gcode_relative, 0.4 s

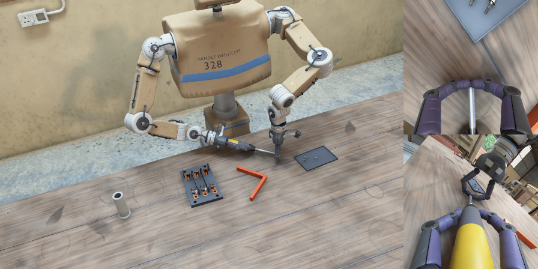R 279 0 35, 50 83 -24, 80 -33 50, 26, tips 0 -22 146, 0 21 146. L 343 110 -3, 0 0 -100, 86 -50 0, 0, tips 0 8 129, 0 -7 129. Base. Camera 1372 -416 1025, -78 16 -61, 29 95 -12

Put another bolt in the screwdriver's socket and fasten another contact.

T1 G91 G1 X0.0 Y0.0 Z0.0 A0.0 B0.0 C0.0 S10.9
T2 G91 G1 X0.1 Y0.3 Z3.2 A0.0 B0.0 C0.0 S3.5
T2 M100 (thumb) 0.0 5.4 -0.1
T2 M100 (index) 0.0 -8.3 1.8
